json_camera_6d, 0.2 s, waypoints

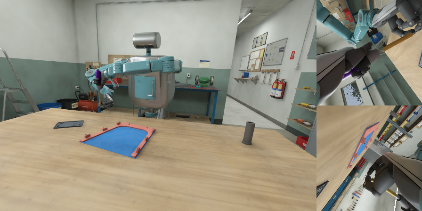R -382 8 939, -43 38 -82, 90 14 -41, 0, tips 17 36 107, 19 55 108, 7 45 63. L -427 -137 895, -91 37 -16, 25 20 -95, 0, tips 65 -96 79, 21 -29 74, 5 -27 62. Base. Camera 353, 4 -97 -24
{"right": {"position": [-0.382, 0.008, 0.939], "rotation": [0.035, 0.916, 0.400, 0.903, 0.142, -0.406], "gripper": 0.000, "thumb": [0.017, 0.036, 0.107], "index": [0.019, 0.055, 0.108], "middle": [0.007, 0.045, 0.063]}, "left": {"position": [-0.427, -0.137, 0.895], "rotation": [0.319, 0.905, 0.281, 0.253, 0.204, -0.946], "gripper": 0.000, "thumb": [0.065, -0.096, 0.079], "index": [0.021, -0.029, 0.074], "middle": [0.005, -0.027, 0.062]}, "base": [0.000, 0.000, 0.000]}

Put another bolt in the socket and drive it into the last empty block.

{"right": {"position": [-0.382, 0.008, 0.939], "rotation": [0.036, 0.916, 0.400, 0.902, 0.143, -0.408], "gripper": 0.007, "thumb": [0.017, 0.030, 0.107], "index": [0.018, 0.062, 0.108], "middle": [0.007, 0.044, 0.070]}, "left": {"position": [-0.427, -0.137, 0.896], "rotation": [0.323, 0.903, 0.283, 0.254, 0.206, -0.945], "gripper": 0.000, "thumb": [0.065, -0.095, 0.080], "index": [0.022, -0.030, 0.067], "middle": [0.006, -0.032, 0.057]}, "base": [0.000, 0.000, 0.000]}
